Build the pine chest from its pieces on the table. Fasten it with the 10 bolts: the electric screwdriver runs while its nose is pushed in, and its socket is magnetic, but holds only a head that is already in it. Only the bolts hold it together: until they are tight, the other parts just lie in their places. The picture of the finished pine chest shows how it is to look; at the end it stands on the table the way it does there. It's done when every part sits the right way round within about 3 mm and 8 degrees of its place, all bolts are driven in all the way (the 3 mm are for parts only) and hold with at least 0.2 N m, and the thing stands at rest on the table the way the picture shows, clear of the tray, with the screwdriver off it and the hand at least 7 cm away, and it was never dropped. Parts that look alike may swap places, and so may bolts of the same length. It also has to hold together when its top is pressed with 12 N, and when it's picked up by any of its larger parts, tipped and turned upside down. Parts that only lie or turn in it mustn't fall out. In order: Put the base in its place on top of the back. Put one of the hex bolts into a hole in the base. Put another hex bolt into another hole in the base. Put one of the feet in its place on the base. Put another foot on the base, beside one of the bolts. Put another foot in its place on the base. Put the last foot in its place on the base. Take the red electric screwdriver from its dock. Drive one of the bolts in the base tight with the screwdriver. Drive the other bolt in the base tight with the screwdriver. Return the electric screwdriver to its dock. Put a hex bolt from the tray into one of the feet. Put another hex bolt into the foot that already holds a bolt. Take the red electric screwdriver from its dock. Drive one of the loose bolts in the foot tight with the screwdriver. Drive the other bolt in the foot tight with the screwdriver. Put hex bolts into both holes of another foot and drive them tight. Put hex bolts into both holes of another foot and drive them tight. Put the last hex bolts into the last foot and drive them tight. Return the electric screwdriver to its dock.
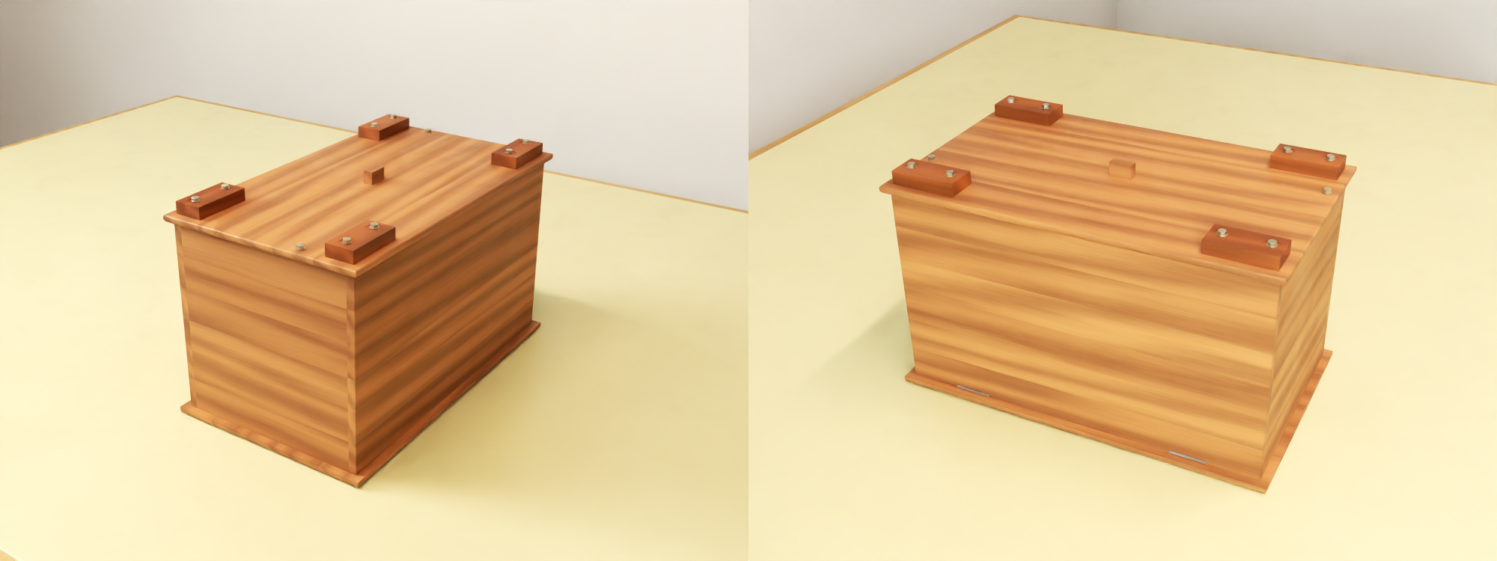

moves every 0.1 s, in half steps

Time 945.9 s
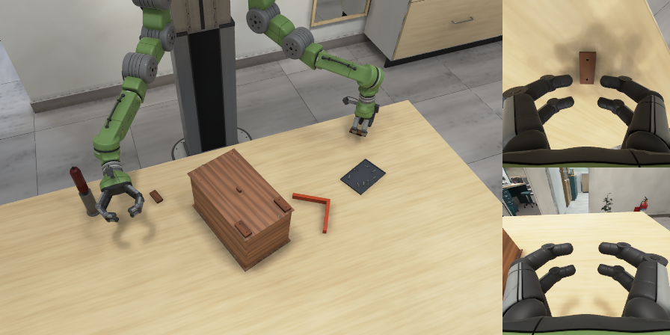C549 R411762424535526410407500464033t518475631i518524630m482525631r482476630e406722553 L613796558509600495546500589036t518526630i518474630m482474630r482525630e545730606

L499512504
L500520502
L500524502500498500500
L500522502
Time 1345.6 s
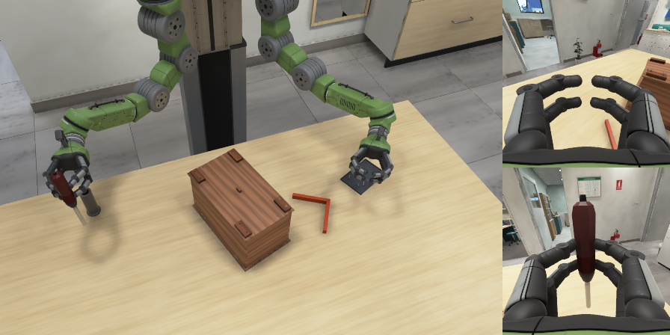C549 R385715415516498401401505484018t519482644i518516644m482517644r482483644e417739538 L593743452472517406404500528012t518514630i518487630m482486630r482514631e555734564

R463524589500512500500i499469483m499470485r499531484 L604506521504484499500
R466526594500512500500i499469483m499470485r499531484 L600508518504482499500
R468530596498514500500i499469483m499470484r499531484 L600510518504480499500
R470534594498516500500i499469483m499470484r499531484 L598512518506478499500
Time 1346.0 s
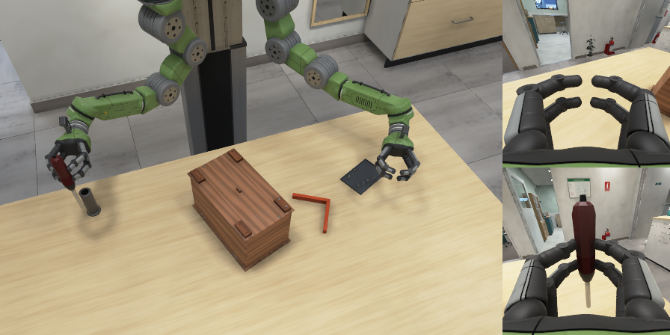C549 R378720432508498400400505492018t519482644i518516644m482517644r482483644e424743552 L612745455482520404402500519012t518514630i518487630m482486630r482514631e564730563

R471536592500518500500i499469483m499470485r499531484 L592508517506478499500e535476496
R471538591500518500500i499469483m499470485r499531484 L583506516505478497500
R470542582498520500500i499469483m499470484 L564504515504480499500
R473540566498520500500i499469483m499470484r499531484 L541502511504486499500
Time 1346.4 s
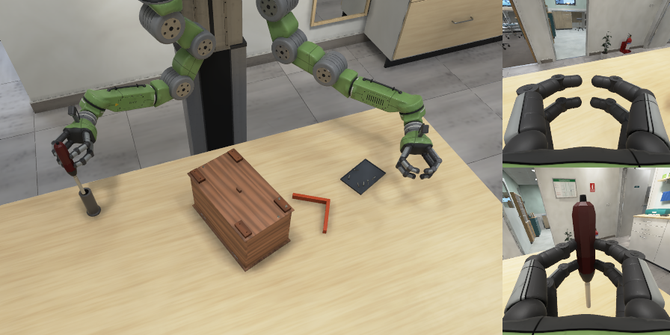C549 R371729453493498400400505507018t519482644i518516644m482517644r482483644e435745562 L633747459498523403400500503012t518514630i518487630m482486630r482514631e571727562

R478532549498516500500i499469483m499470484 L522498504502492498500
R487522532500510500500i499469483m499470484 L508500501
R493514517500506500500i499469483m499470484
Ri499469483m499470484
